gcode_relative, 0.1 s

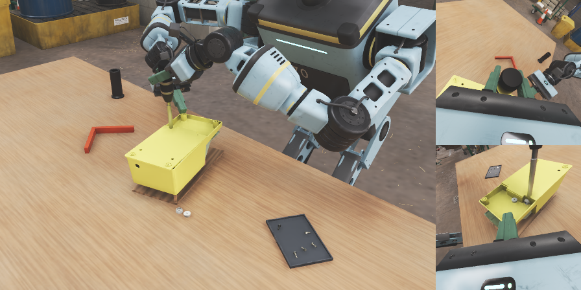R 453 -192 127, 30 83 -47, 95 -33 2, 0. L 562 -148 270, 28 -82 -50, -89 -41 18, 33. Base. Camera 1160 668 656, -61 -61 -51, -71 70 0

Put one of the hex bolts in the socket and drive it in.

T2 G91 G1 X0.0 Y0.0 Z0.0 A0.0 B0.0 C0.0 S0.7
